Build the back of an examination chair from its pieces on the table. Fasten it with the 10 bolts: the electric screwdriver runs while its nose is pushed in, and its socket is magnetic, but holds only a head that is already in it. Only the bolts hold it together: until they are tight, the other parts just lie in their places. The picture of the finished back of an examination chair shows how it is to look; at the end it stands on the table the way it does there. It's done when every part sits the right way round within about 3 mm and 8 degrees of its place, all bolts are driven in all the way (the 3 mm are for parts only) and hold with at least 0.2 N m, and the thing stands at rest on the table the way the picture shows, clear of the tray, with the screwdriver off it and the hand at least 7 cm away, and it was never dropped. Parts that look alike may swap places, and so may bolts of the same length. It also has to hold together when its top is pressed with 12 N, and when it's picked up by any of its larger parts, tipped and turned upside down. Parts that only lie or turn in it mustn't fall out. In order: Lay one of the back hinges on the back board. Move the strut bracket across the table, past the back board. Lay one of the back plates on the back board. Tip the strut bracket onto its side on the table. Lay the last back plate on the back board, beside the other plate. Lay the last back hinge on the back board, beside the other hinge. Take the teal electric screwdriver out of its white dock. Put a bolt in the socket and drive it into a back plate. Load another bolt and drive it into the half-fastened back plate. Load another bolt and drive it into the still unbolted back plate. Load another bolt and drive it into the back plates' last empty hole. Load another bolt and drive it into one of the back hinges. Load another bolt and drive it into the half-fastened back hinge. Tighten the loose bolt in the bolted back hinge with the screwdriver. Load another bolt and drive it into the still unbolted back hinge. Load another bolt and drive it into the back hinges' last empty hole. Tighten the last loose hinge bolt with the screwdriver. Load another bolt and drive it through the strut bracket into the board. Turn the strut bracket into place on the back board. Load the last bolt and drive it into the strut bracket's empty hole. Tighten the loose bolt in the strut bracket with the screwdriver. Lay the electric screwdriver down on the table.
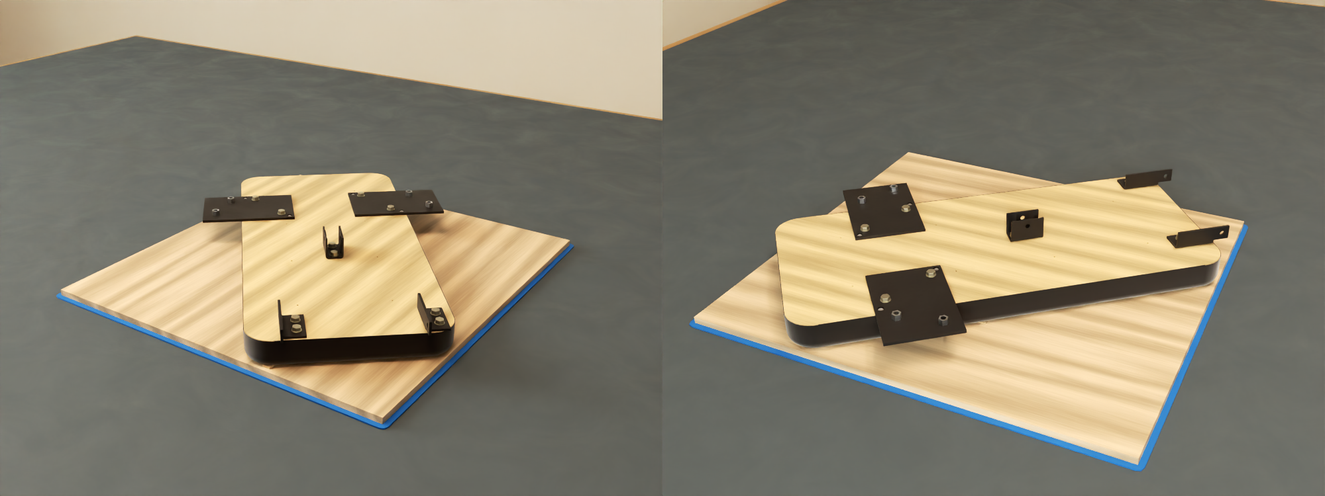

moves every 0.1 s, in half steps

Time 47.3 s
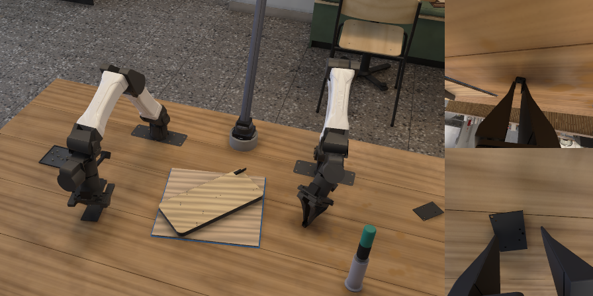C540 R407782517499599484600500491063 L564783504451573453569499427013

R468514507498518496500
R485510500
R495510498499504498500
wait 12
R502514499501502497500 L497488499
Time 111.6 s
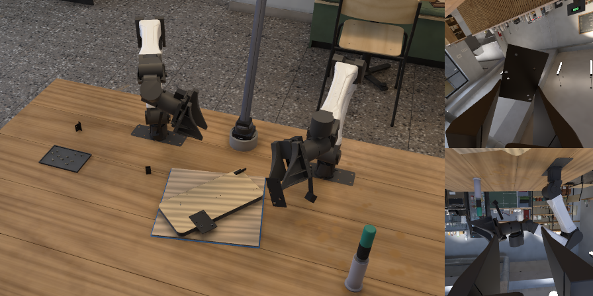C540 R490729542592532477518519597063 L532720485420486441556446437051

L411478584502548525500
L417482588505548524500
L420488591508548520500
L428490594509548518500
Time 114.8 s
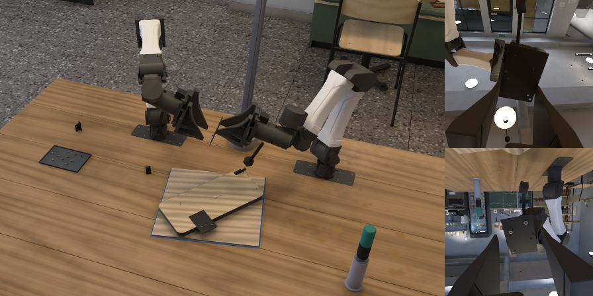C540 R491728542592532476518519597063 L500720543408467523482482403051

R524518490
R527518491
R527516491
R522514491
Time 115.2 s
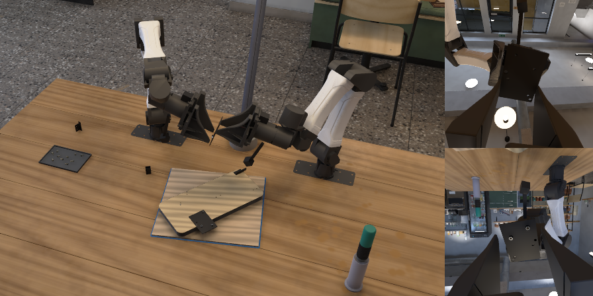C540 R496730541592531476518519597063 L500720543408467523482482403051

R514514492
hold
R503512497
R503510497
hold
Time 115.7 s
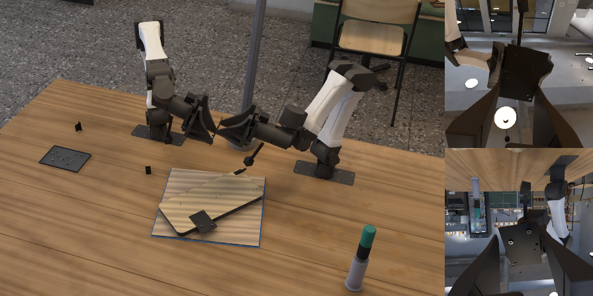C540 R497730540592531476518519597063 L500720543408467523482482403051

hold
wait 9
R501510497503502501480
hold
hold
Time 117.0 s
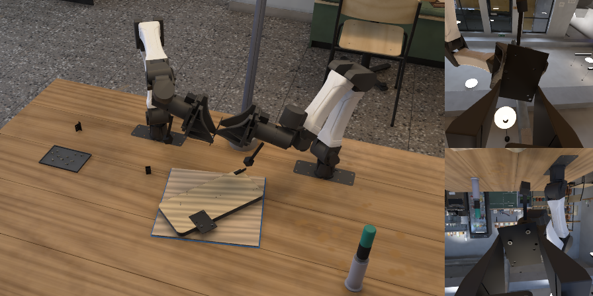C540 R497730540592531477519518597050 L500720543408467523483482403051

hold
hold
R501510497503502501490
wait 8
L502496504499502503514
L502496504499502503512
hold
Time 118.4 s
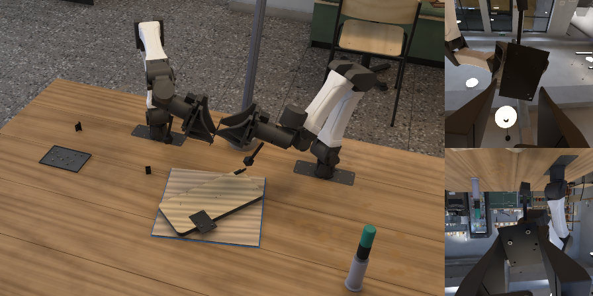C540 R497730540592531477519518597050 L500720543408467523483481403063

hold
L503500503
L507502501
L513506501499502498500
L532514493501500497500
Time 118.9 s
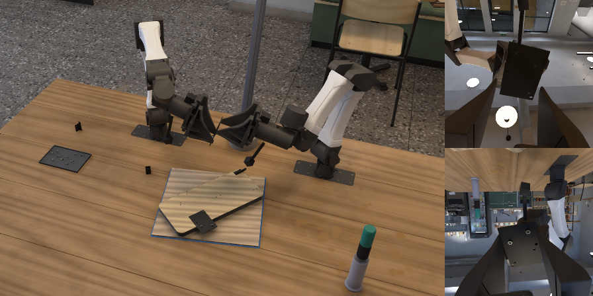C540 R497730540592531477519518597050 L501720543408467523482481403063

L543518484503496497500
L532516467509490494500
L510512446515482490500
R503508497 L492526421526472479500
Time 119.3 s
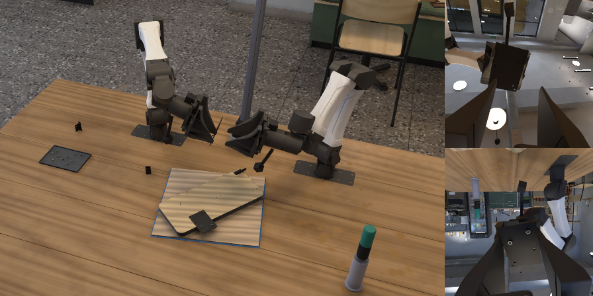C540 R497730540592531476519518597050 L506725534405473512490491401063

R501508493503502503500 L483534399532464472500
R498512486509506505500 L489538388532458467500
R495522476517514510500 L500548388533456465500
R488538464529526518500 L515562394536454462500
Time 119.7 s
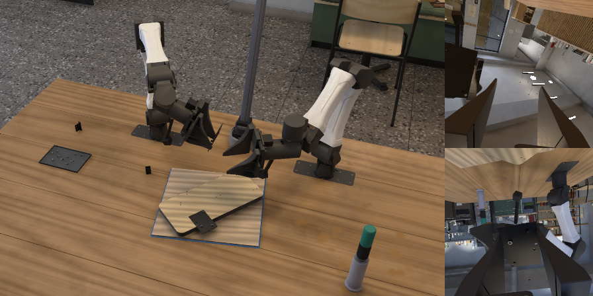C540 R496736537588539474524509597050 L504734514402495482518513402063

R479558459539534527500 L528572404536454457500
R471576460547540535500 L541572416534456456500
R464586465551542540500 L553568429533458454500
R456588472550544544500 L570566439532460452500
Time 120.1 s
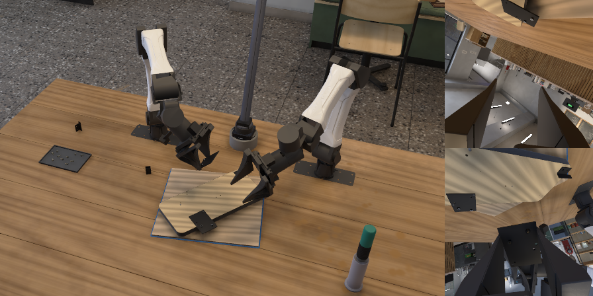C540 R489752531567568471550488586050 L513748499415531458550525417063

R451584481545542547500 L581560454532462450500
R447578491542540550500 L592556471531464449500
R443572497541536552500 L601550487532466446500
R442562502537534554500 L607538502532470446500
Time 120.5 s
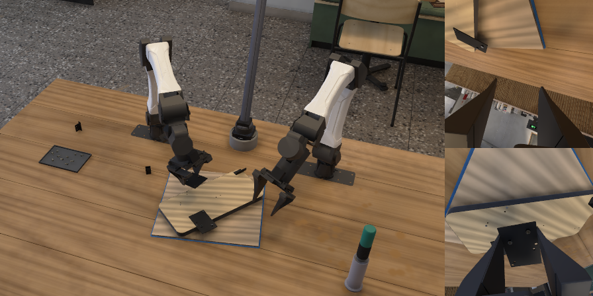C540 R478768530532593482575487565050 L531759495443566452575519437063

R446552505533530554500 L609526514531474449500
R455540505525522546500 L597514521529478454500
R467530505516516534500 L579506520524484462500
R480528504508510520500 L551500514515492474500
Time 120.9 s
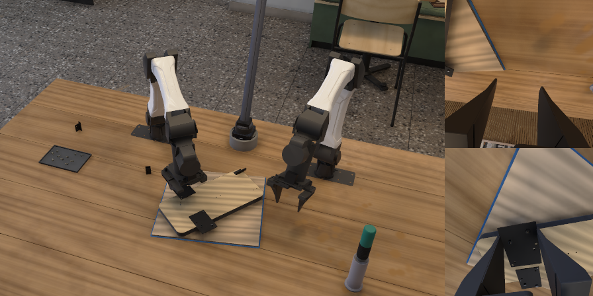C540 R470776531503600494585500553050 L548762499471587460586506450063

R490530502505504511500 L531500507507496486500
R494530502
R498530505 L508498499
R498524505
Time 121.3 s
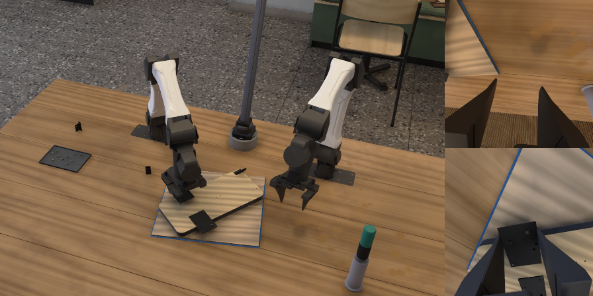C540 R469780531501600495585502552050 L550762500473588461587505451063

R497518503
hold
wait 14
R499504498498500501500
R501498493496500500500
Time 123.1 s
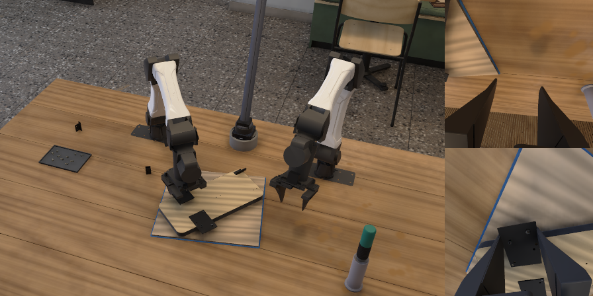C540 R469780531502600494585502552050 L550762500473588461587505451063

R501496493
R500496496497500499500
hold
R502496495
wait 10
R500500496
R499508498503500501500
R499514503505500502500
R497516503507500501500
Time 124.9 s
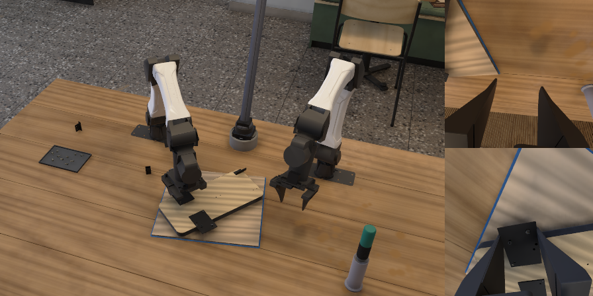C540 R469781531501600495586501552050 L550762500473588461587505451063

R498512501
hold
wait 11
R498510501503500501514
R498510501503500501511
